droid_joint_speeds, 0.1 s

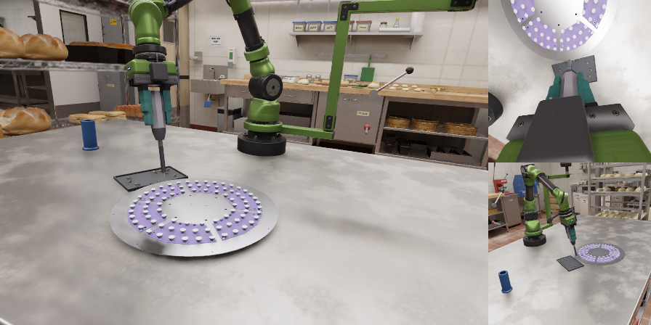R joints 36 22 20 99 -14 68 -100, 414 -107 150, 10 17 -98, 88 -48 0, 30. Camera 933 319 263, -88 -36 -30, -39 92 5

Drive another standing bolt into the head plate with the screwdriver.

[0.00, 0.02, 0.00, -0.03, -0.01, 0.02, 0.00, 1.00]
